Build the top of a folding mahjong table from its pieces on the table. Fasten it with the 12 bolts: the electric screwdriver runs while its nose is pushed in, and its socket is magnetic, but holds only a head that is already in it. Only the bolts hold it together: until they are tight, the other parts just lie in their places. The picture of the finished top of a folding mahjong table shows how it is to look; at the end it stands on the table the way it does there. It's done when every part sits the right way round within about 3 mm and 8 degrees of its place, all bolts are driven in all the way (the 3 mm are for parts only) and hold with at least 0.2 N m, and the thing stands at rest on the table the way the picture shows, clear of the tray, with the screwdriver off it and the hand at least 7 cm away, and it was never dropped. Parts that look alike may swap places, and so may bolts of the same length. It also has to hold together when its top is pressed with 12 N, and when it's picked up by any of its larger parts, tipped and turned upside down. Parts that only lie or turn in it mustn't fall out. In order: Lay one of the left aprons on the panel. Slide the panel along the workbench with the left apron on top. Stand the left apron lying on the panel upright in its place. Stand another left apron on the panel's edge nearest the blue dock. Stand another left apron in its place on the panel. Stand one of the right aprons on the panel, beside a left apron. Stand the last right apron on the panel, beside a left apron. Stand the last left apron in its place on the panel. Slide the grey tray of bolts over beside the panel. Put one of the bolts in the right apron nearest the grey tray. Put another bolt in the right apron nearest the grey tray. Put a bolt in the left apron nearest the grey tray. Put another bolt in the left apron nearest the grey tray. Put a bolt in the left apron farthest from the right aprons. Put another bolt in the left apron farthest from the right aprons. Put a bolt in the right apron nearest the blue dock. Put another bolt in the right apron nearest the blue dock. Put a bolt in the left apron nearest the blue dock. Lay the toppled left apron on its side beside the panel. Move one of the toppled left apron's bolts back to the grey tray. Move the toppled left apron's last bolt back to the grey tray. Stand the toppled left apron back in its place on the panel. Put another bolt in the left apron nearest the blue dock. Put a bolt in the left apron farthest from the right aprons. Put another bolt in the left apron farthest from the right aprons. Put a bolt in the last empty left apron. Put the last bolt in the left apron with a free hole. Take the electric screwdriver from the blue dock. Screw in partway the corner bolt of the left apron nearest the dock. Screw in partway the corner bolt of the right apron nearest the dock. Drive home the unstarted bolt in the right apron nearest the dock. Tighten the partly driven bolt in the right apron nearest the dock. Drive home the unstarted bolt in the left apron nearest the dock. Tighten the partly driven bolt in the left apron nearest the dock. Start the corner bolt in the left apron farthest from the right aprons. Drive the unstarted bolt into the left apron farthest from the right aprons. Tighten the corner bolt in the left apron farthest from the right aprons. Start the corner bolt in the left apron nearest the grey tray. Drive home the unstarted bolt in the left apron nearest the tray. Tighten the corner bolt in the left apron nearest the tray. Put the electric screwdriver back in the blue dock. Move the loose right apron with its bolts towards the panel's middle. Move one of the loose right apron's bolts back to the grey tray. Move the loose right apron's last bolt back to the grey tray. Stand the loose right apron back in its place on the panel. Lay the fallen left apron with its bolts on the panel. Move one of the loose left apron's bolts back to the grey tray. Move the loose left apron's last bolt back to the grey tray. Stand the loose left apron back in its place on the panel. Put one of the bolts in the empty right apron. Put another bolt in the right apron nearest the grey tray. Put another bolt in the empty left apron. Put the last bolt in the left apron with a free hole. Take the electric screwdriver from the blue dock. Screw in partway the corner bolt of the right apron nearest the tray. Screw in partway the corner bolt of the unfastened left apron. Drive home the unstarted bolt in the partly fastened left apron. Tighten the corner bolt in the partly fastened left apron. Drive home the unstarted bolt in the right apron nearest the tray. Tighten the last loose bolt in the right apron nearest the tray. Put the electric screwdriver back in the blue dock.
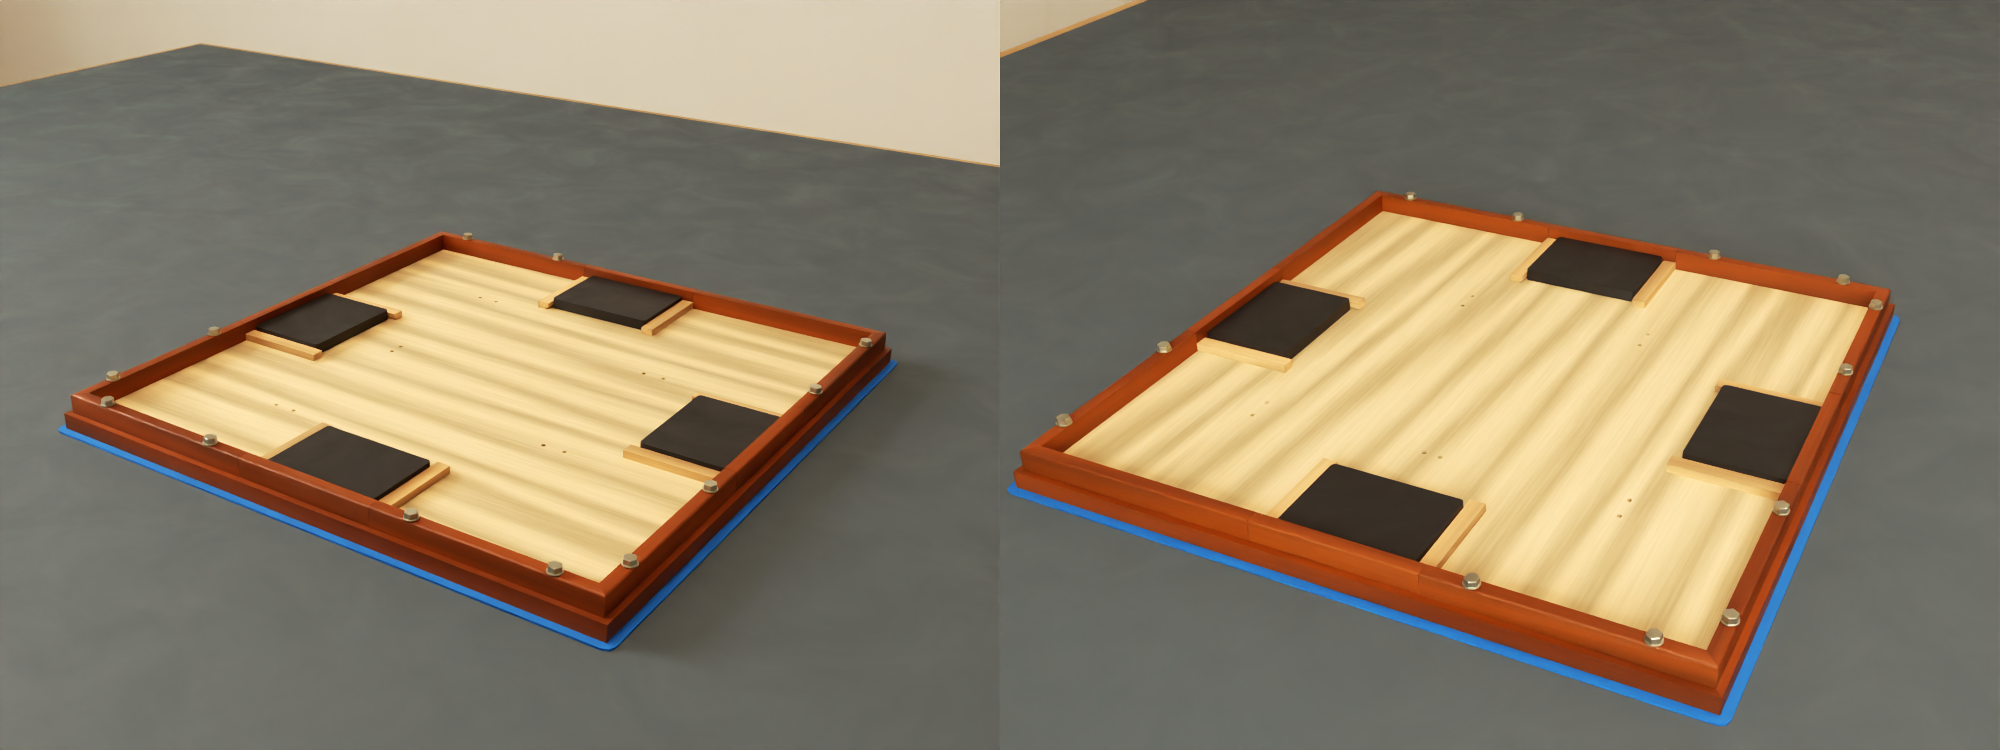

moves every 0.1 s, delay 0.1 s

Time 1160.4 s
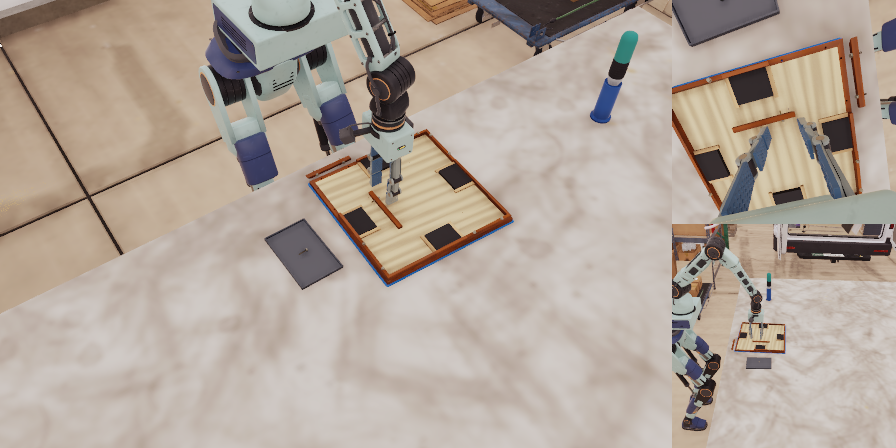C551 R523765488500600501448499585049e486623521

hold
R500500500500500500504
R500500500500500500504
R500500500500500500497
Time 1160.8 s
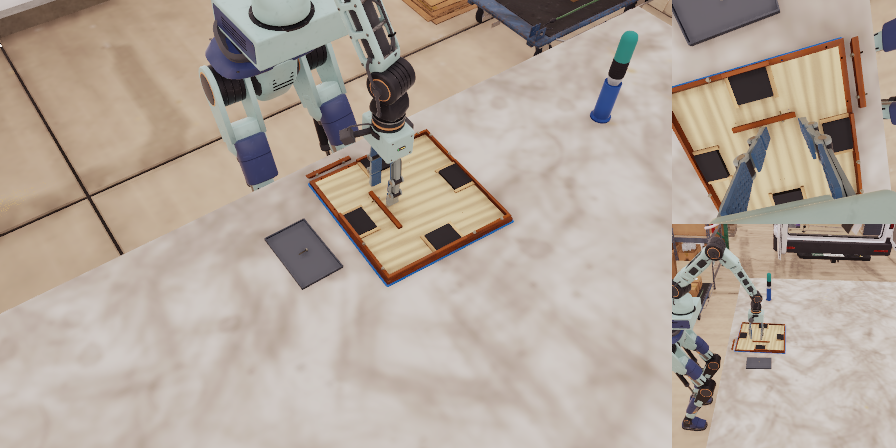C551 R523766488500600501448499585053e486623521

hold
hold
hold
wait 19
R500500500500500500489
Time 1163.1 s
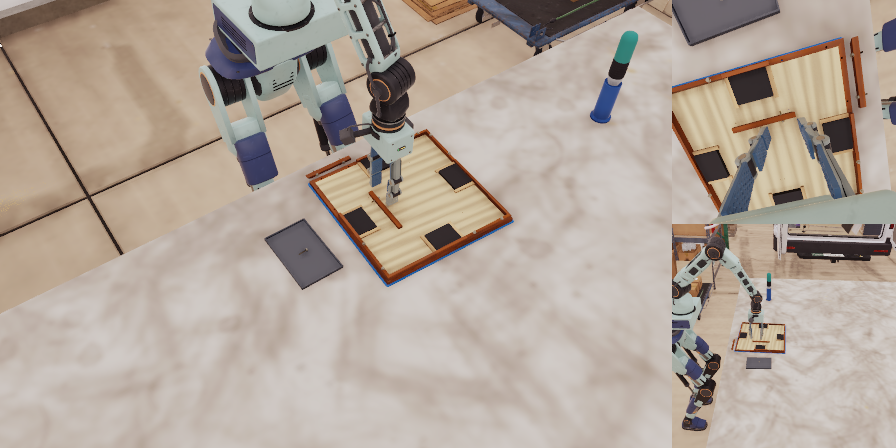C551 R523766488500600501448499585050e486623521

hold
R500500501500500500468
R501500501
R502500501500499500485
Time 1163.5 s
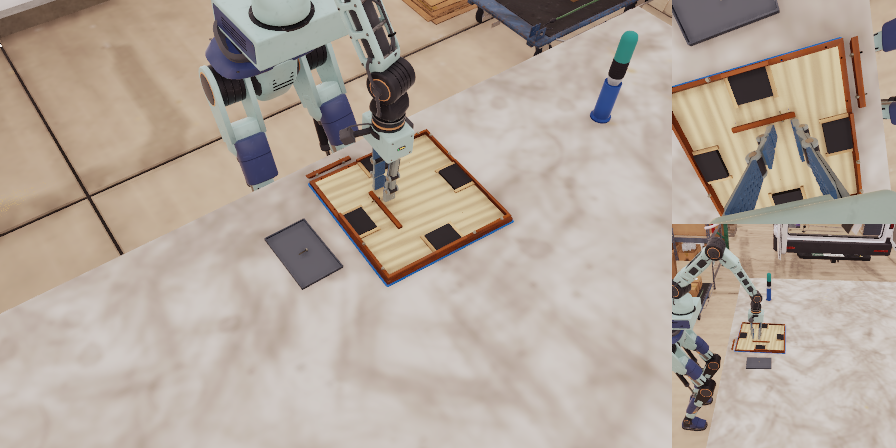C551 R524766488500600501448499585016e486623521

R501502501
R500505501
R500507501
R500507500
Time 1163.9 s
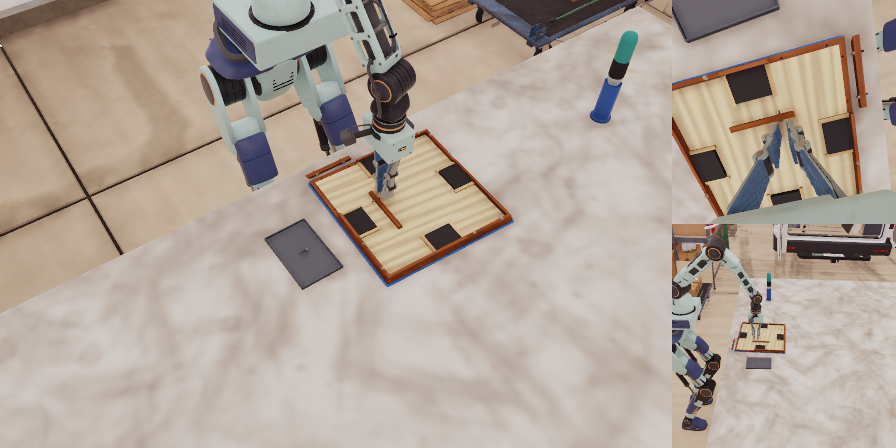C551 R524767489500600501447499585013e487624521

R500506499
R499504499
hold
R499500500
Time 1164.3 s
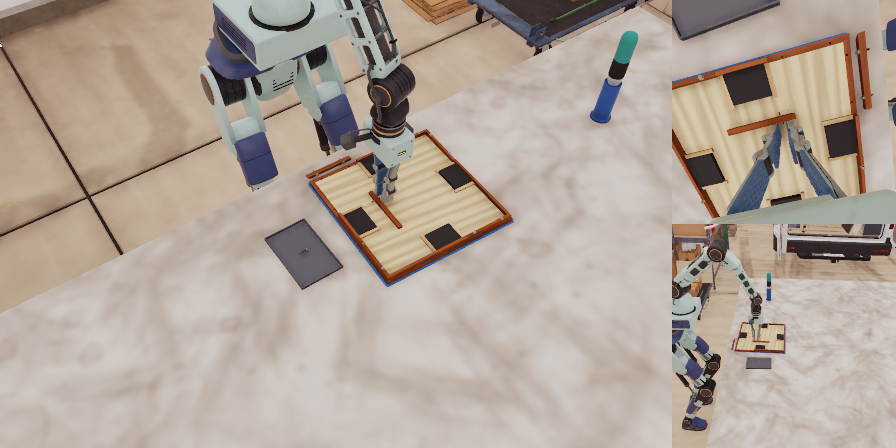C551 R524769488500600501447499585013e488625520

R499500500
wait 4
R500500500500500500487
hold
hold
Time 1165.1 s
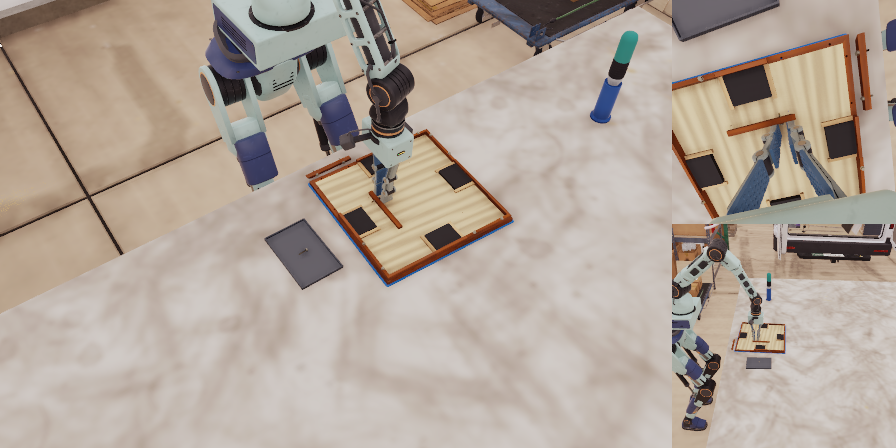C551 R523769488500600501447499585008e487625520

hold
hold
hold
hold
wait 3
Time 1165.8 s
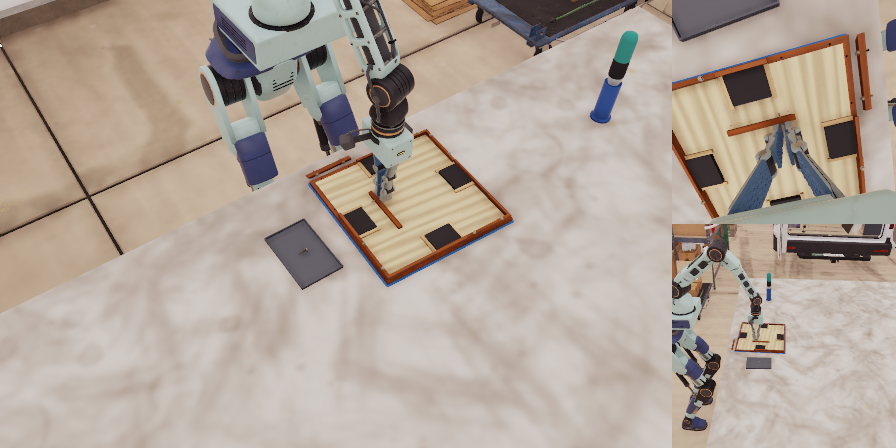C551 R523769488500600501447499585006e487625520

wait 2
R501500500
R502500501
R504500502
R505500503
R505500503
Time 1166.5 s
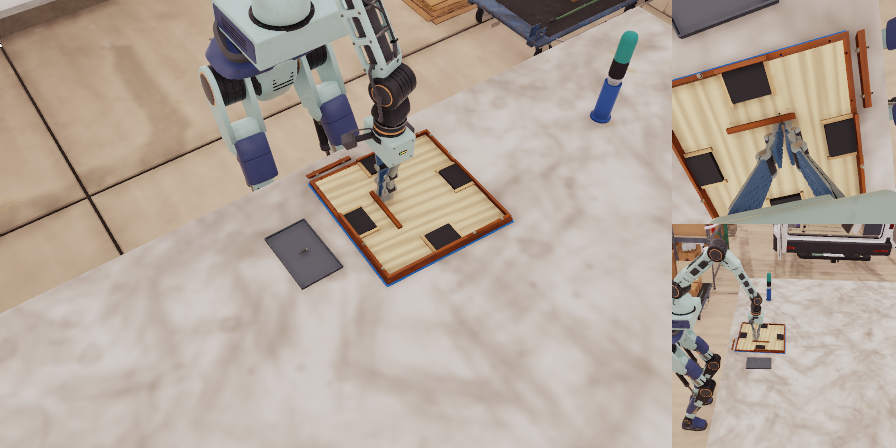C551 R525769489500600501447499585006e488625520

R505500504
R506500504
R506500503
R504500502
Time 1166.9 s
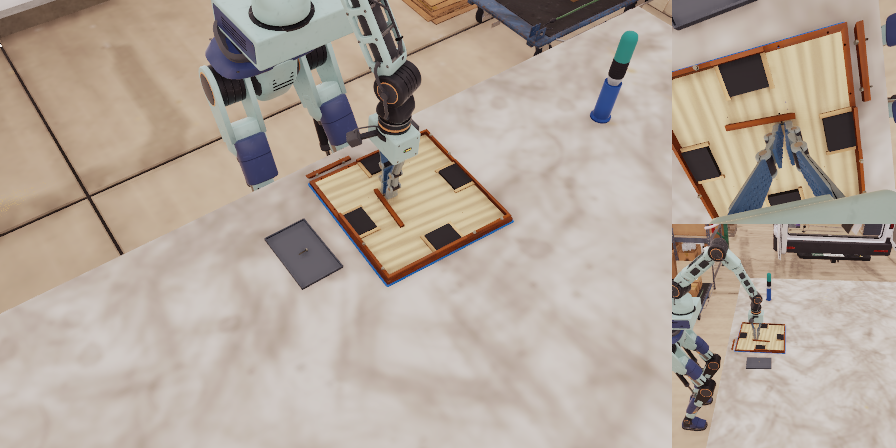C551 R527769490500600501447499585006e490625521

R502500502
hold
hold
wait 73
R500500499500502500500
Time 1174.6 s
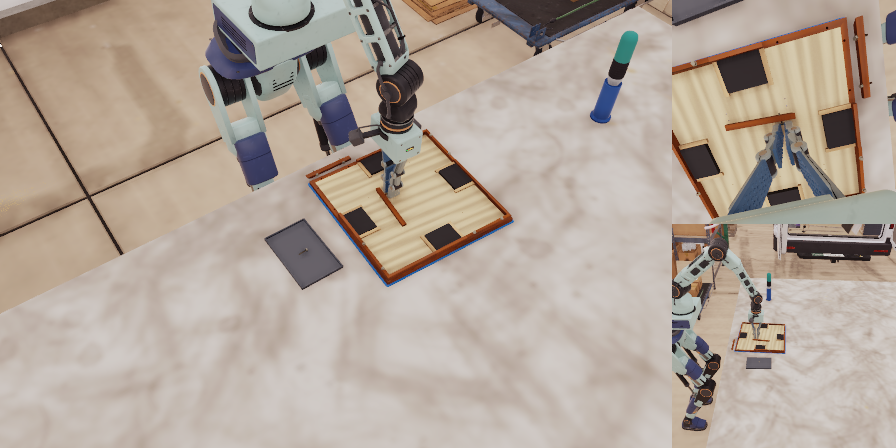C551 R528769491500600501447499585006e490625521

R501500499500505500500
R501501499500508500500
R501501499500509500500
R501501499500507500500
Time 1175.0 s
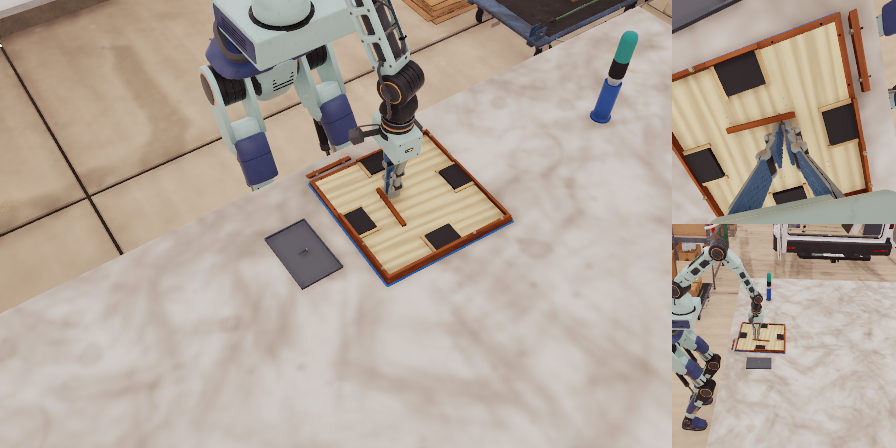C551 R528769491500600501455499589006e491625521

R501501500500504500500
R502501501
hold
R502501501
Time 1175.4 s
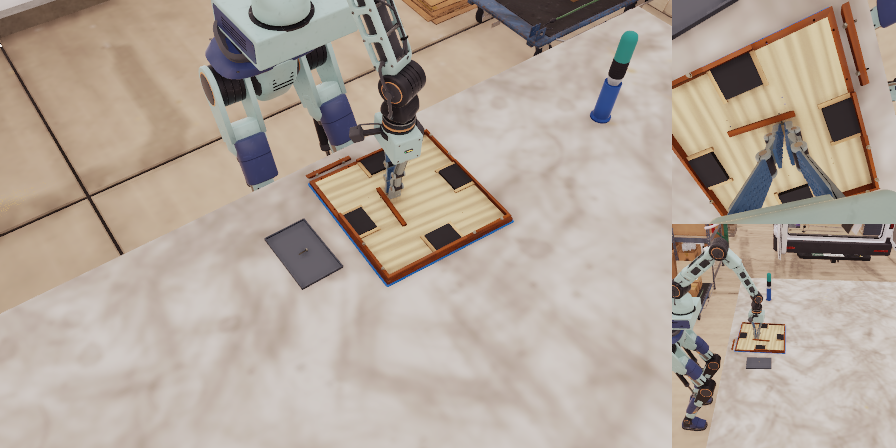C551 R529769491500600500460499591006e492625521

R502500501
R503501501
hold
hold
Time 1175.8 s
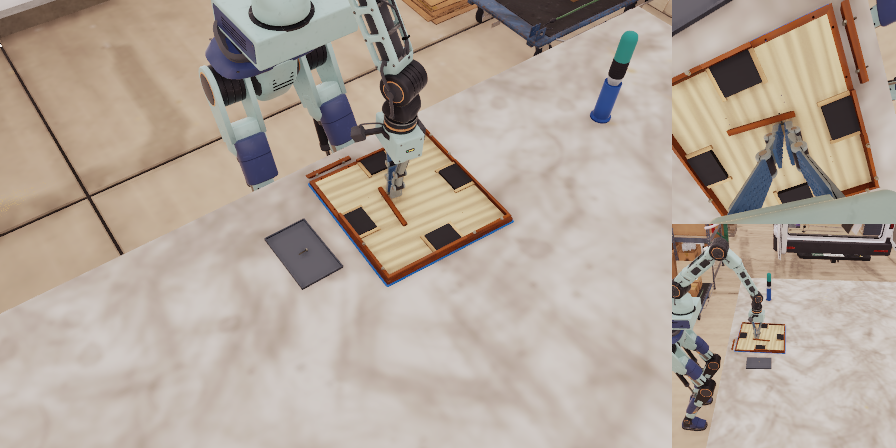C551 R529769491500600500460499591006e493626522

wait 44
R500500500
R500500500500501499500
R500499500500502500500
R500499501500502500500
R502499500
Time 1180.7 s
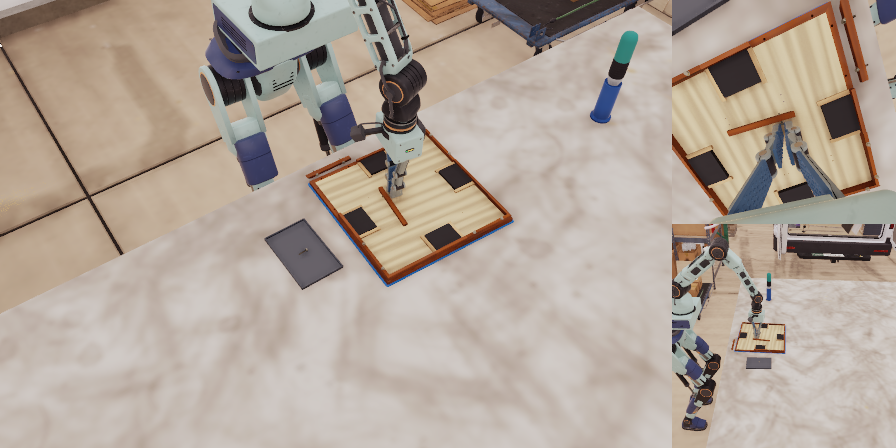C551 R529769491500600501461499592006e493625522

hold
R502500501
hold
R502500501
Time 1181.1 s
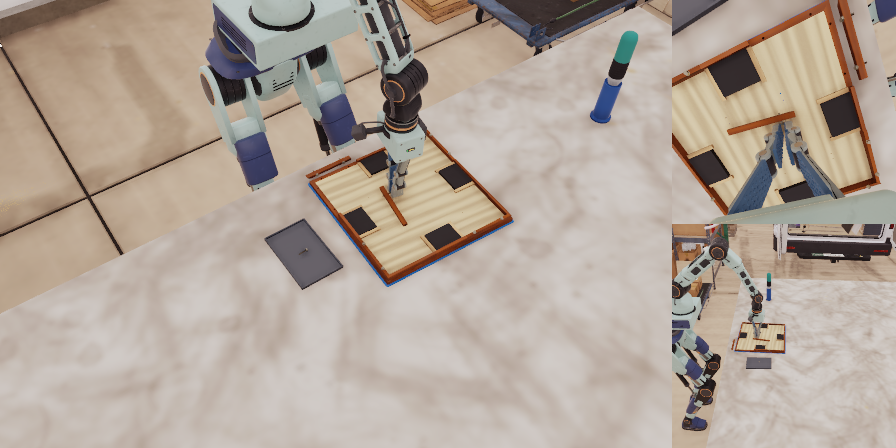C551 R530769491500600501462500592006e493625522

hold
R501500501
R501500501
hold
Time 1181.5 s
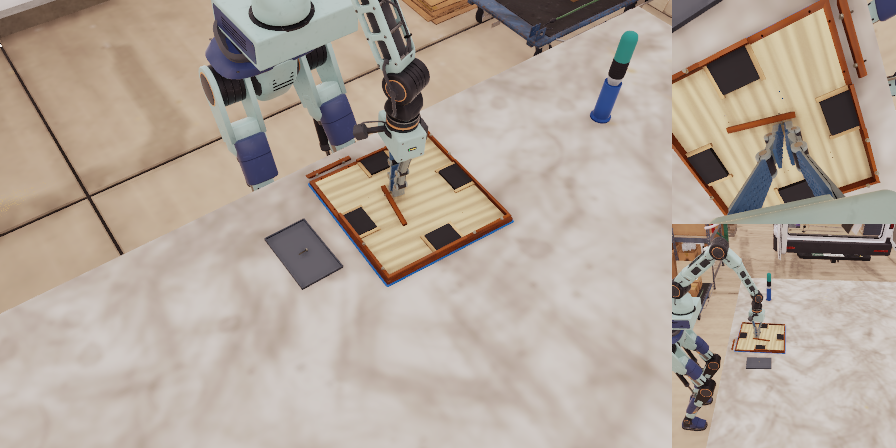C551 R531769492500600501462500592006e493625522

hold
hold
hold
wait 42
R500499499501501498500
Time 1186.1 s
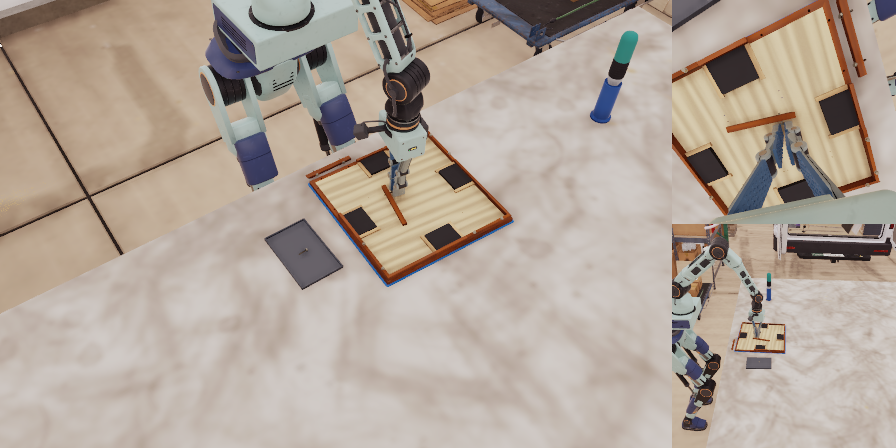C551 R531769492500600501462500592006e493625522

R499498499502501494500
R498498500504502490500
R497498500505503488500
R497497499506503486500
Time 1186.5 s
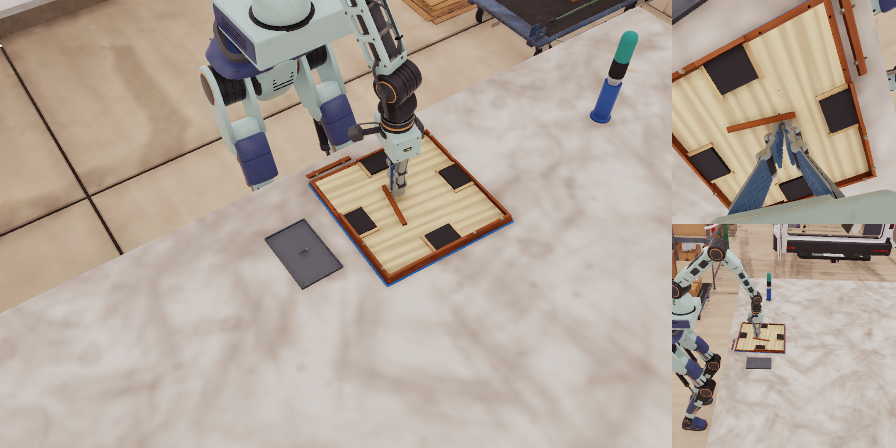C551 R531768492508600503463500593006e487625520

R497497498506503485500
R497497498505502485500
R497497498505502485500
R496497498505502485500
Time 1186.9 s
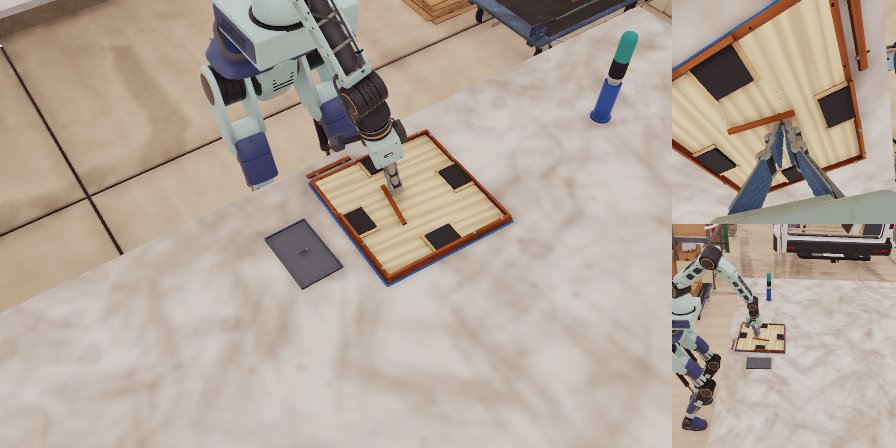C551 R529767491531594511467499594006e461631512

R496498498505501485500
R497499499505501485500
R496499499505500485500
R496498499504500485500
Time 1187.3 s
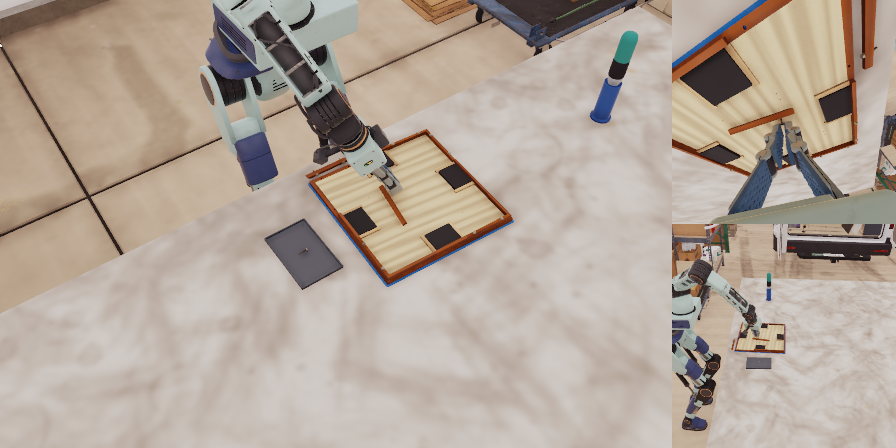C551 R528766490551584518469499595006e438644509

R496499499504500486500
R497499499504500488500
R498499500503500492500
R500498500501500496500
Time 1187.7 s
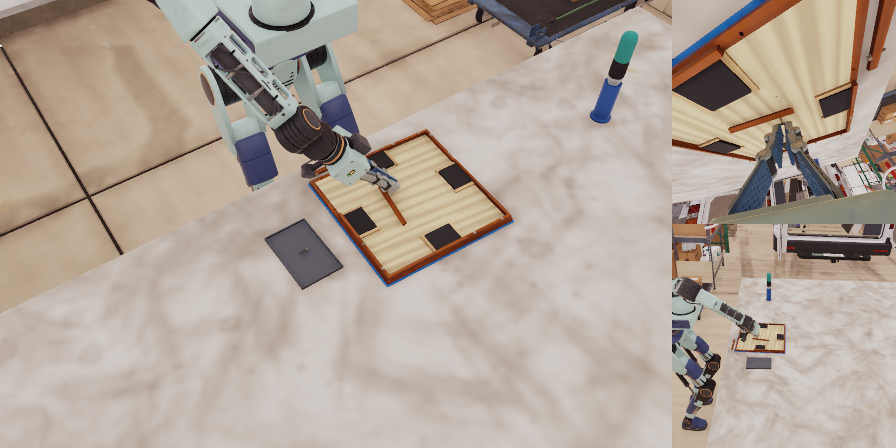C551 R526765490565573522468500595006e425655510

R502498500
R502498501
R502498501
R502498501
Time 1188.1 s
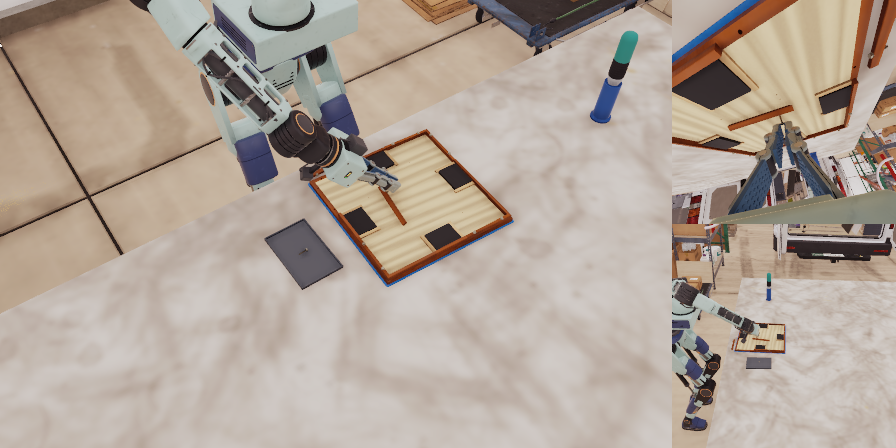C551 R527764490567570523468500595006e423657510

R501498500
R501498500
R502497501
R503497501
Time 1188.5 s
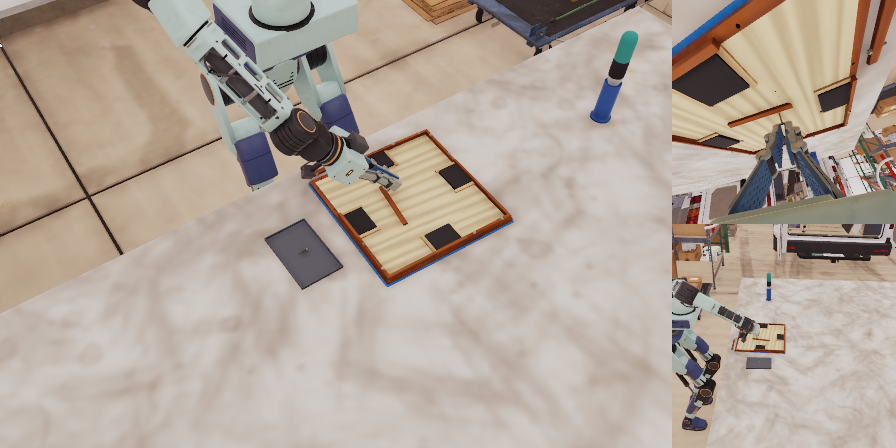C551 R527763490567570523468500595006e423657510

R503497501
R502497501
R502497501
hold
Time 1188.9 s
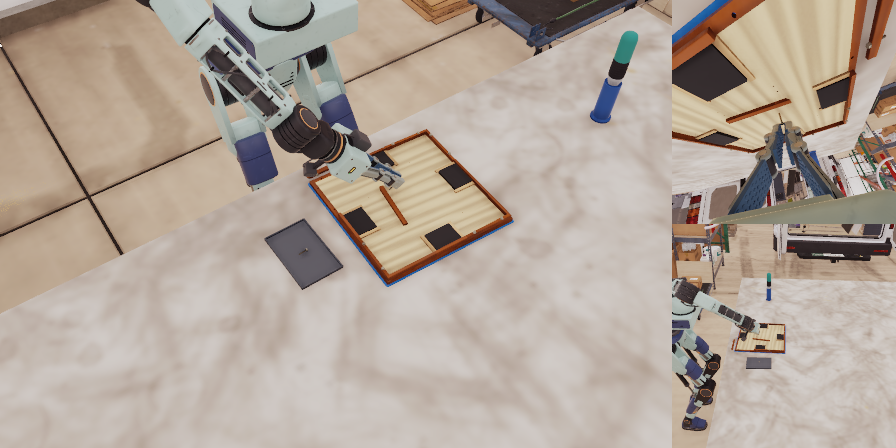C551 R529762491567571523468500595006e424655510

R501499500
hold
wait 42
R500497500
R499494500
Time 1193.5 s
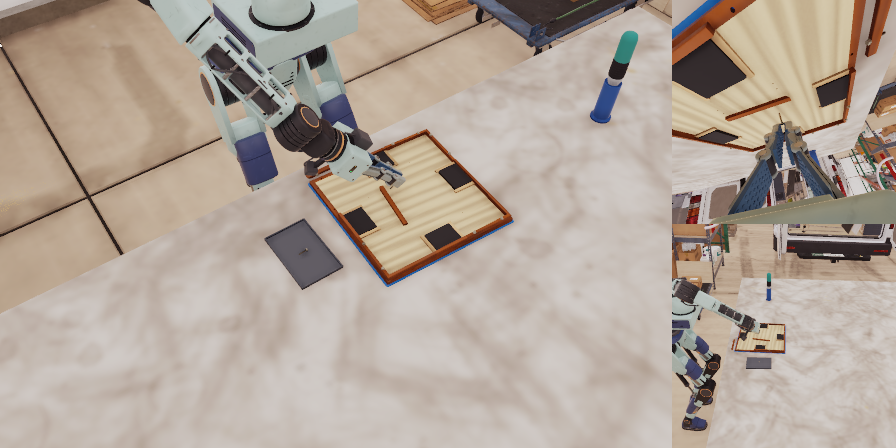C551 R529761491567570523468500595006e424655510

R498491498500500501500
R495490495499499503500
R490492489498498506500
R485495483498497508500
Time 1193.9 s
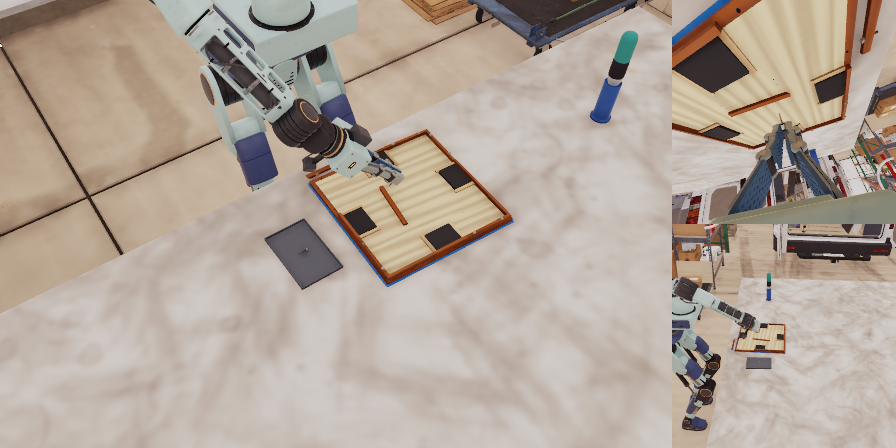C551 R528758490566572522468500595006e425651512

R480498477497496511500
R478499475495495513500
R477500475494495513500
R476500475494495513500
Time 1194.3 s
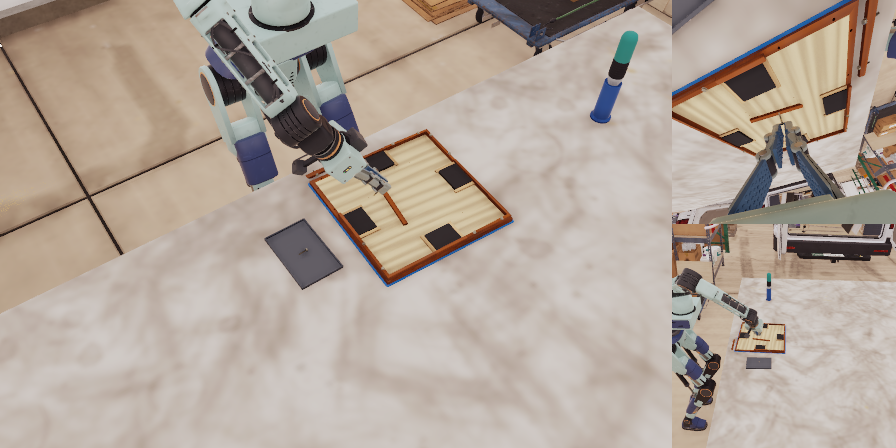C551 R520756481553582522463499593006e433643512

R475501474495495514500
R476500474494495514500
R477501474494495513500
R476500474493495513500
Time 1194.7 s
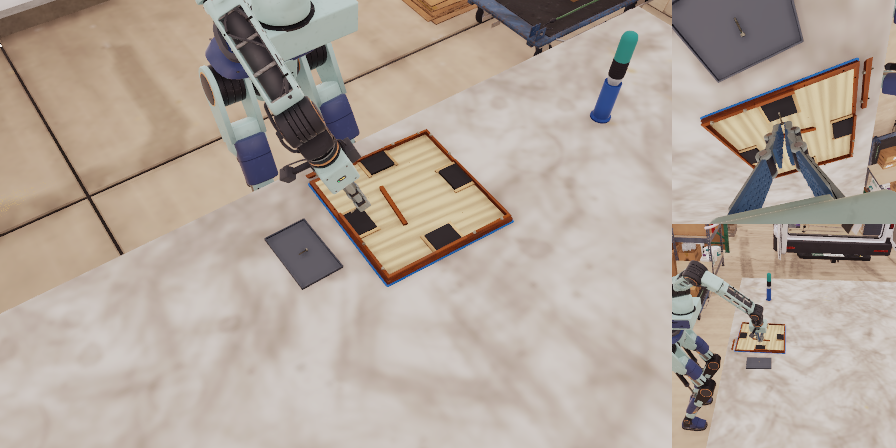C551 R508757468532593517455499589005e444637511

R476501474493495513500
R477500474493495512500
R477500475493495512500
R477502476493495512500
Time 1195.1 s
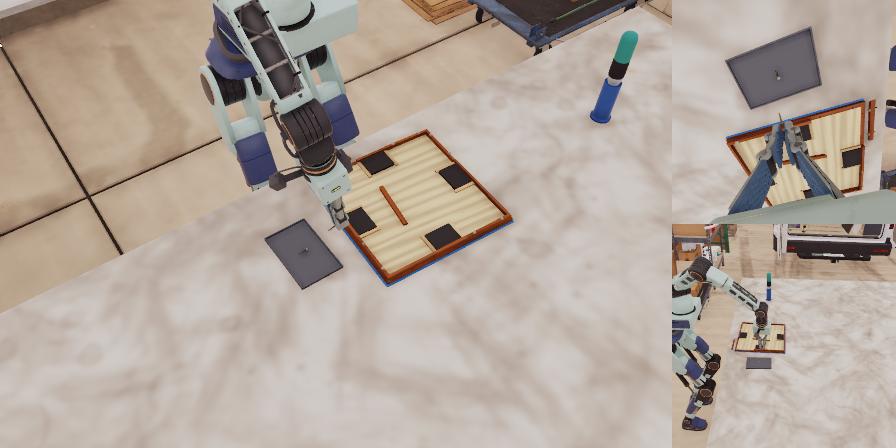C551 R498757457514599509448499586005e451636510

R481505480494496510500
R487508486495498507500
R493513492497499504500
R498516496
